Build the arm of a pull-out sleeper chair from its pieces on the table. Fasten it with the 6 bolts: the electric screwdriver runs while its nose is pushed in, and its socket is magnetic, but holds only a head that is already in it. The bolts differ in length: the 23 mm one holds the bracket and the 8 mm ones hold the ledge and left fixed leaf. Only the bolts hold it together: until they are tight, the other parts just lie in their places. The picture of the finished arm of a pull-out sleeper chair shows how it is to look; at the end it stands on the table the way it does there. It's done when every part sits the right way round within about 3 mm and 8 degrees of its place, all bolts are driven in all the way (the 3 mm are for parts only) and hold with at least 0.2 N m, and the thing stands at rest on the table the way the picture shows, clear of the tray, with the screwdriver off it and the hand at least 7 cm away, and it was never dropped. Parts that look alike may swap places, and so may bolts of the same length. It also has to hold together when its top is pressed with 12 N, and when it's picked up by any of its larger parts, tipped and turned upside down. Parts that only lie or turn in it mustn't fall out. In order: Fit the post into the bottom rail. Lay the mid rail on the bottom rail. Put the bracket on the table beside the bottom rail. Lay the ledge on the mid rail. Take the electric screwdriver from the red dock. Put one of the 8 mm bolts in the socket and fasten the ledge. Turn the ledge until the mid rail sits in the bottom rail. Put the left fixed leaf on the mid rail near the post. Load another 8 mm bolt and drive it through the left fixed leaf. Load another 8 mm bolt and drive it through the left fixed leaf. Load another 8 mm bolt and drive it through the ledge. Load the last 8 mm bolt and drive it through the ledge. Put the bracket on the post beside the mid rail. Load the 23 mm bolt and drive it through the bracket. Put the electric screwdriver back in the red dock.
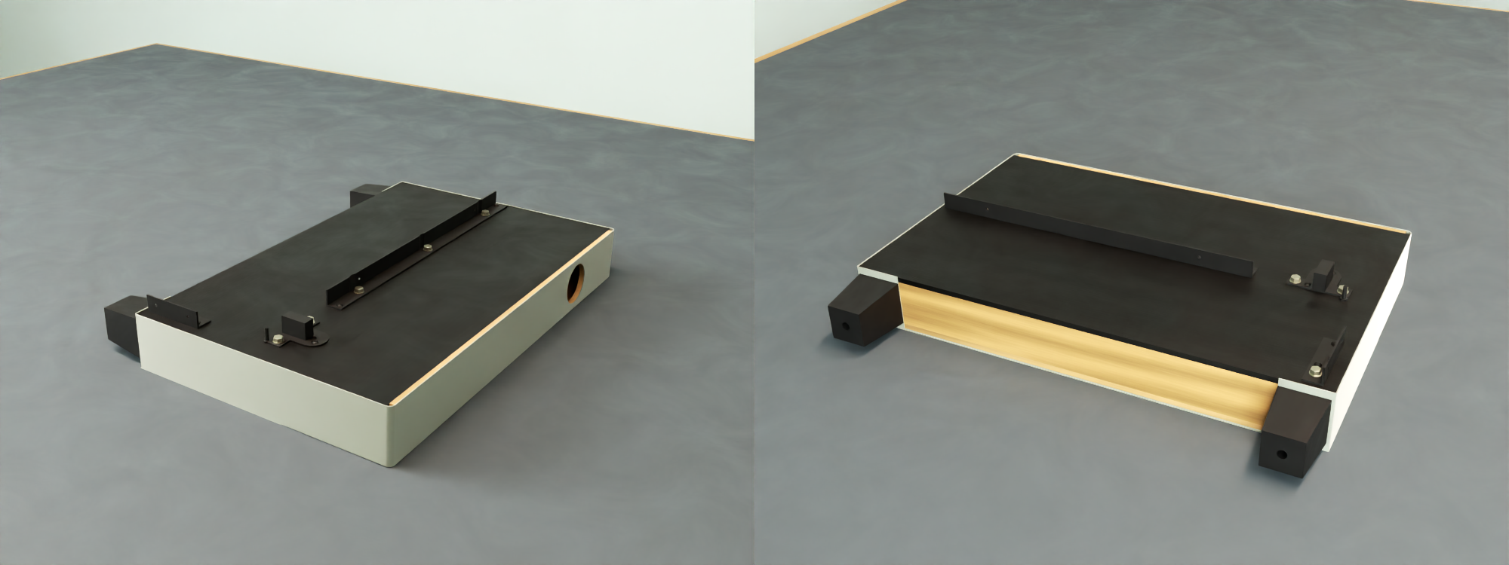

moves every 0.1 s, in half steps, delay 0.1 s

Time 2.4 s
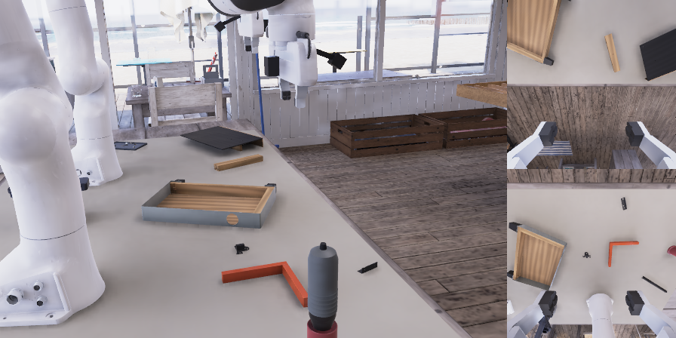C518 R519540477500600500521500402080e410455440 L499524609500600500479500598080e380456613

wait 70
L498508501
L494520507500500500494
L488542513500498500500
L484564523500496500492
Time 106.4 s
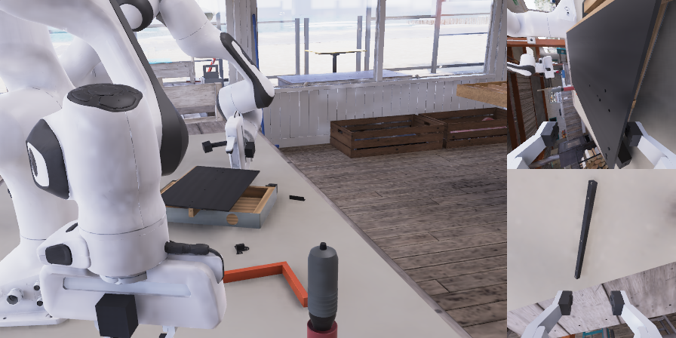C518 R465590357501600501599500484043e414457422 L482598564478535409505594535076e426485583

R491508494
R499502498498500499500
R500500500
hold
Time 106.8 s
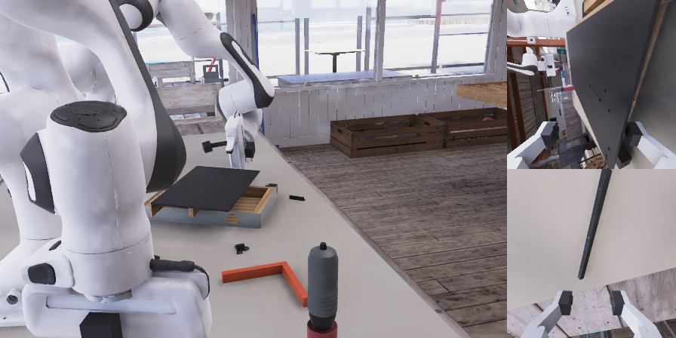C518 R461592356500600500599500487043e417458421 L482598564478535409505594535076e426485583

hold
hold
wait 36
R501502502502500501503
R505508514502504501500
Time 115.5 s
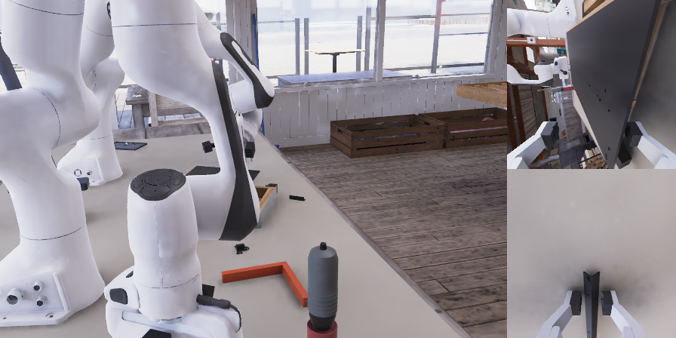C518 R470620384500600499593500463022e450470418 L482598564478535409505594535076e426485583

hold
R500502500
hold
R500502500
R500502500
R500500500
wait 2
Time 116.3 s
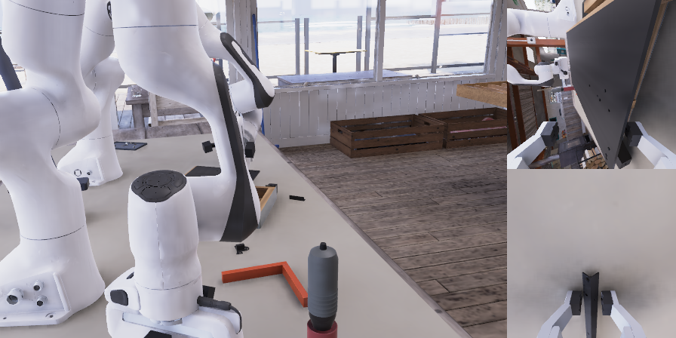C518 R470620384500600499593500463022e450470418 L482598564478535409505594535076e426485583

hold
hold
hold
hold
hold
R500502500
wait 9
R500504500500500500495
hold
hold
R500504500500500500495
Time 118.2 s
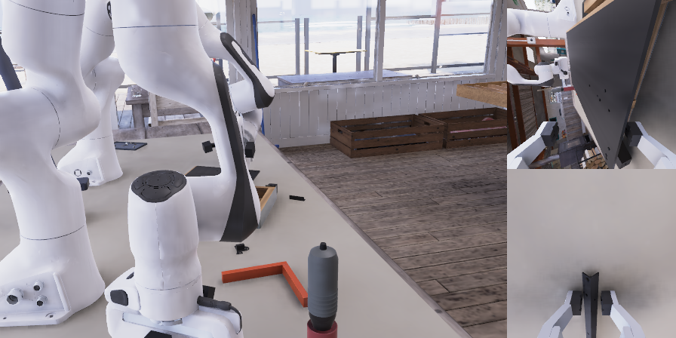C518 R470620384500600500593500463021e450470418 L482598564478535409505594535076e426485583

hold
hold
hold
R500504500500500500495
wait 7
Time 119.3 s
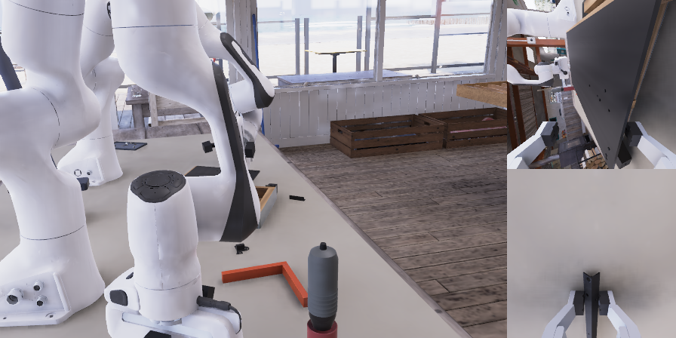C518 R470620384500600500593500463016e450470418 L482598564478535409505594535076e426485583

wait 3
R500502500
R500496500
R500486500
R500466500
R501448502
R507440519507496498500
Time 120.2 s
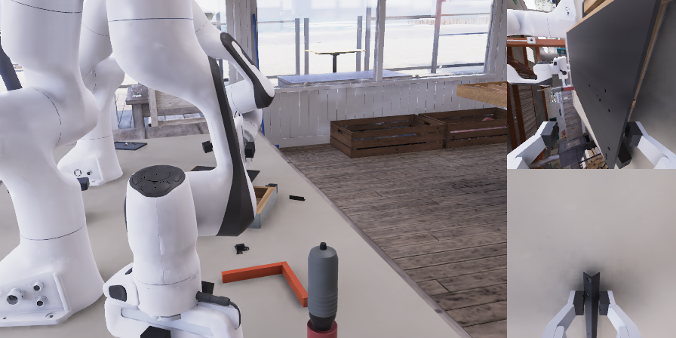C518 R469617384500600500593500463015e448467421 L482598564478535409505594535076e426485583

R514442541513492497500
R518446563520490495500
R522450580526488495500
R527452586531486494500 L501500504
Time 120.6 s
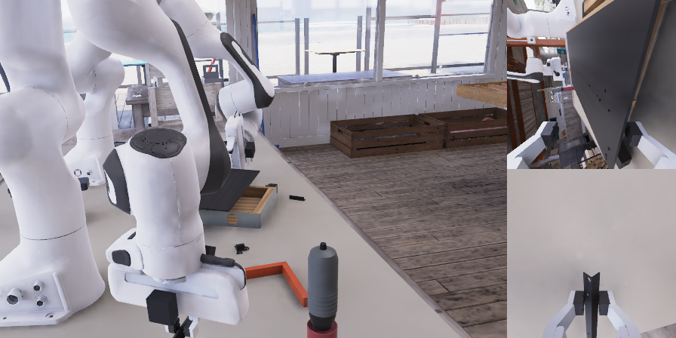C518 R472606392501600508595501467015e429459427 L482598564478535409505594535076e426485583

R529452586531484494500 L503500511
R529452586531484492500 L504498522
R526452588531486492500 L506498531
R526452588531486492500 L509494536
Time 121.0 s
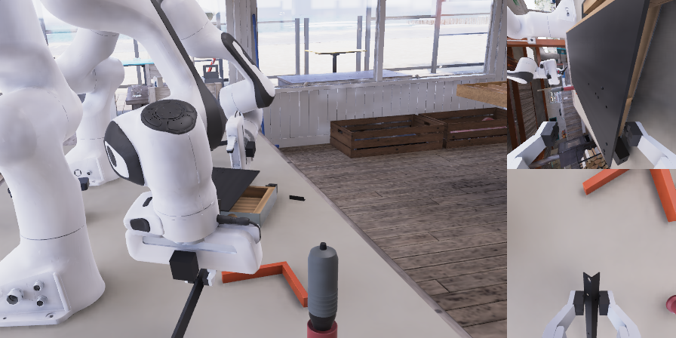C518 R478596410504596529598503478016e412456428 L482598566478535409505594534076e426486584

R527452586531486494500 L509490536
R529454586533484494500 L507472527
R528454588533484492500 L505454520
R528454588533486492500 L505442514e472466511
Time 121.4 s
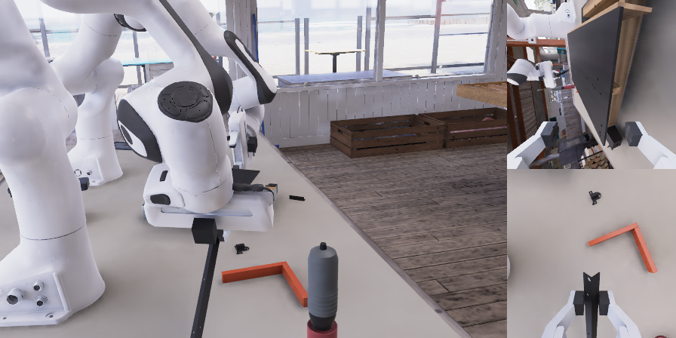C518 R483586428504587549599502489015e403456427 L484595573478535409505594535076e427485588

R531454587531486492500 L505442514502500501497
R530452589533486492500 L511448507498504493507
R530452591533486492500 L519454497493510481490
R530454589533486492500 L532466480486516467500
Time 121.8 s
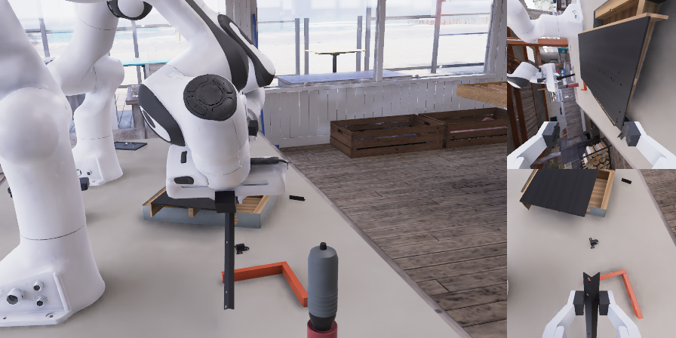C518 R488577447501574568600499500015e403456425 L485583576478535409507594535073e422478591

R530456589533486492500 L546474467481522454486
R531456587533486492500 L550482460479526449500e523524490
R532458587531486492500 L554480461479524447493
R532458589531486492500 L555482459479524447500
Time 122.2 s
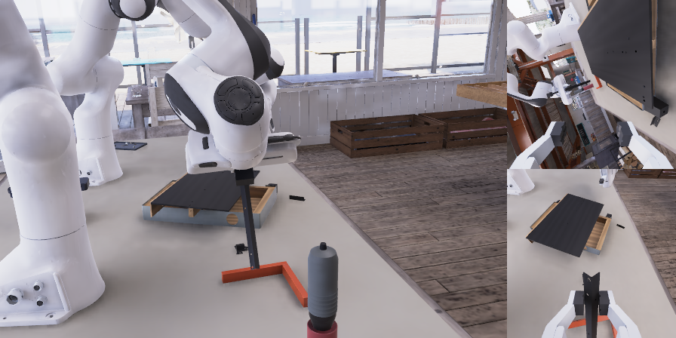C518 R493569463497559581599494508015e409456426 L492578571475532409535591522058e424480591

R529458593533486492500 L555482459478524444492
R529458593533486492500 L553482458477524446500
R530460591533486492500 L554480461477524446493e525532492
R530462589533486492500 L552480460479524447500
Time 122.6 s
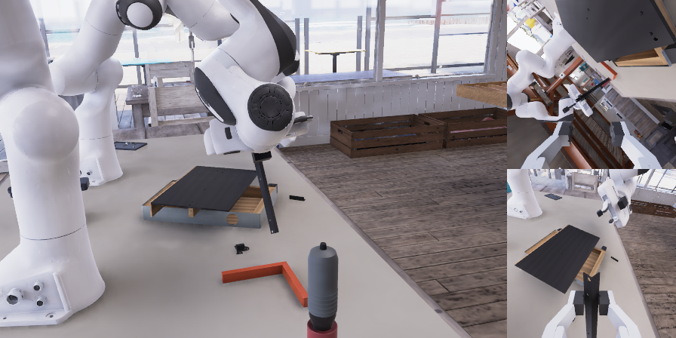C518 R500559485489538592597485518015e419456432 L505573561469528409574567496043e429486590

R530462589535486493500 L552482460479524447493
R530462589535486493500 L554480461477522446500
R531464591533488492500 L553482458477524446492
R531466587533488492500 L552482460479524447500
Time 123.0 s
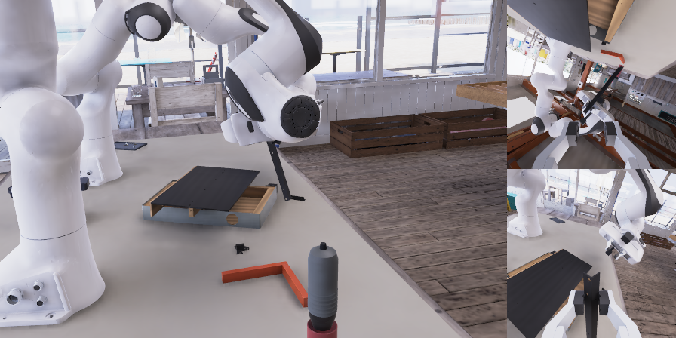C518 R505551503479517596594476524015e430458442 L516569553464527411591530472029e435493590

R528468582531488494500 L552484460479522449496
R522476564526490495500 L542488459481518456500e522542496
R515484545518494496500 L528492456485516463500
R508494523511500499500 L509500453490510477500
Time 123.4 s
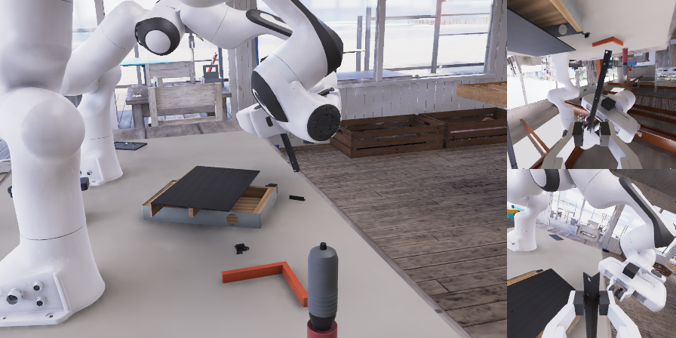C518 R510544518471500596590467527015e440463452 L526566545459528413589494456017e441503590

R504498509 L493508455494502490500
L487512463
L488508474
R502500501 L495504488
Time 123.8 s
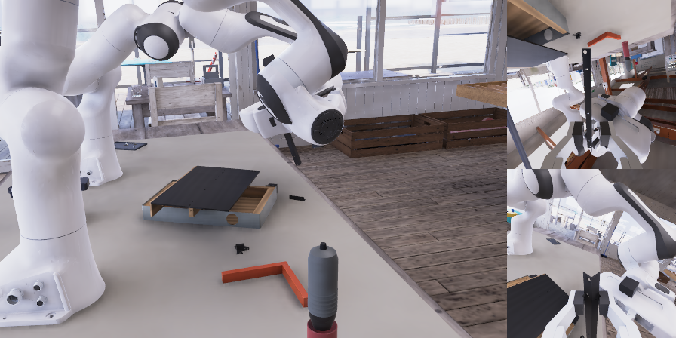C518 R511543522470494595590465526015e442464454 L527567536458529414584478451017e440505587

hold
L500500500
hold
hold
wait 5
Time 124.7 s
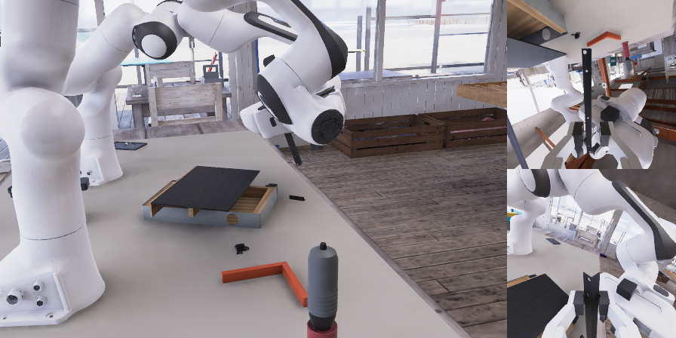C518 R511543522470494595590464526015e442464454 L526567534458529414585479451017e440504586

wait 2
L497502495
L494504490
L491504481500502500500
L488506476
L484508469
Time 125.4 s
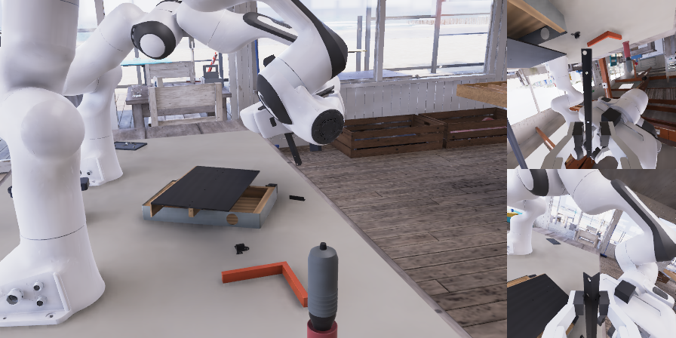C518 R511543522470494595590464526015e442464454 L525568532458529414585479451017e439504586

L485510471
L489506478
L495504488
L498500493
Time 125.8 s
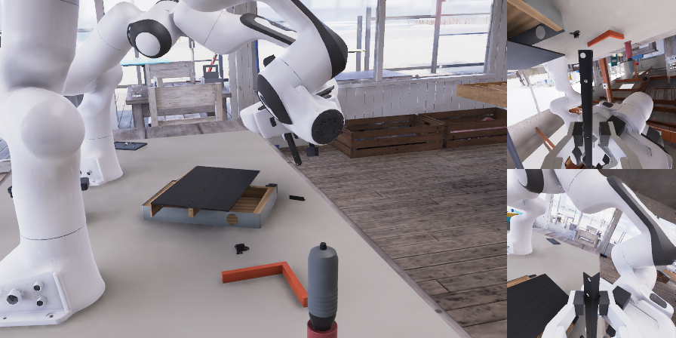C518 R512543522470494595590464526015e442464454 L522570526457529414584479451017e438503583

L499502498
L498500499502500501483
hold
L500500500500500500500
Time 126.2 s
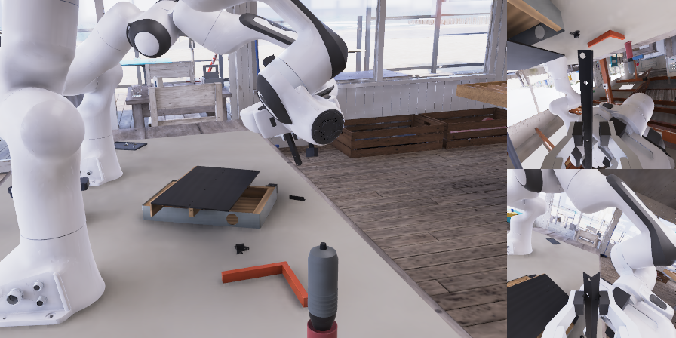C518 R511543522470494595590464526015e442464454 L522570525457529415584479451017e438503583

hold
hold
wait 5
R498500499500498500515
hold
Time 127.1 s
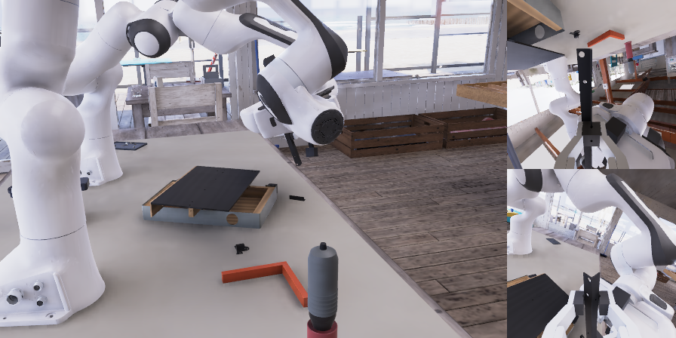C518 R512543522470494595590464526015e442464454 L522570525457529414585479451000e438503583

R500500500
hold
hold
R501500496
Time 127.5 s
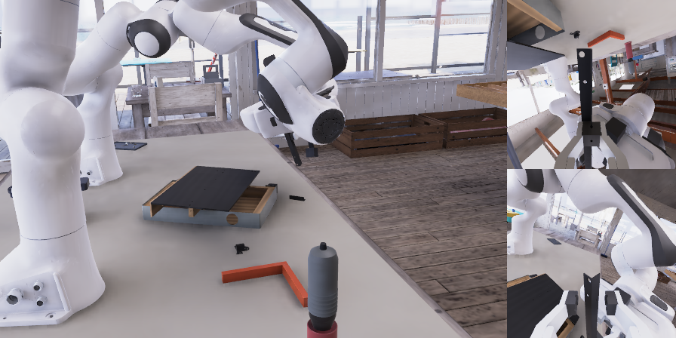C518 R511543522470494595590464527030e442464454 L522570525457529414584479451000e438503583

R503500490
R508500479
R510502470
R512502464
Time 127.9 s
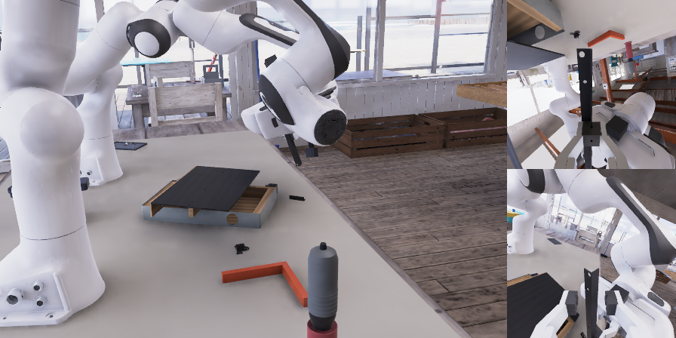C518 R512543519470494595590464526030e443464454 L522570525457529414584479451000e438503583

R512502464
R510502470
R508502479
R503502490
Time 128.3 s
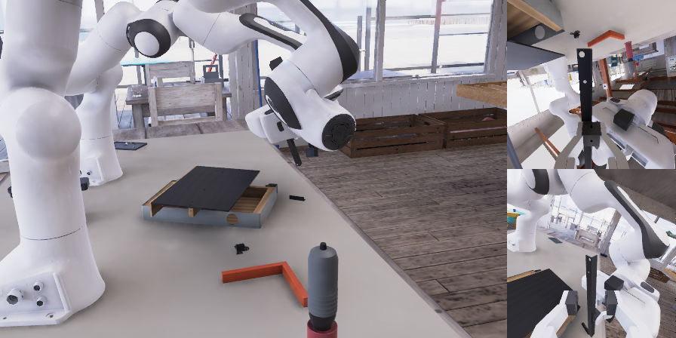C518 R514544513470495595590464526030e444465452 L522570525457529414584479451000e438503583

hold
R500500500
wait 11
R501502496496502499500 L496500501502500499500
R503506488490504499500 L485504500509498498500
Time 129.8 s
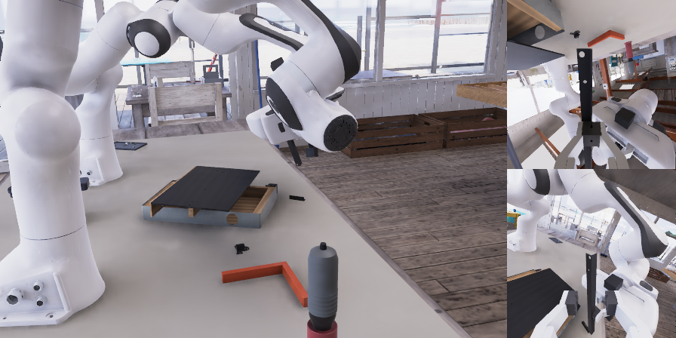C518 R515544512470494595590464527030e445465452 L522570525457529414584479451000e438503583

R506510479477508500500 L468510502520494495500e460456473
R507518465460510502500 L445518504533490492500
R510524453448514501500 L426522507546488490500
R513528443442518499500 L416524511553486489500
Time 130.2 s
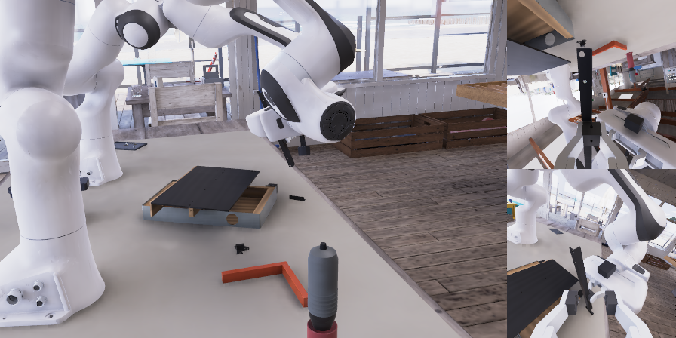C518 R516546507474510596591469528030e440462449 L515572526462542418586483452000e430495578

R513530443438518498500 L412526512555486488500e393422473
R514530442436518499500 L412528512557486486500
R514530442436518499500 L410528511557486486500
R514528440436518499500 L408526513557486486500
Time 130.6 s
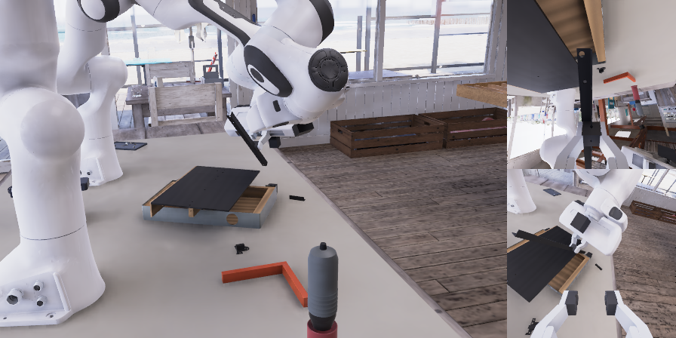C518 R519553495485549586595482527030e429458441 L497578528475572436590493457000e409478573

R514528440436518499500 L408526512557486486500e409460500
R515528438436518497500 L410526511557486486500
R514526440438518498500 L412526512557486488500
R514526440438518500500 L416526511555486488500e424494484
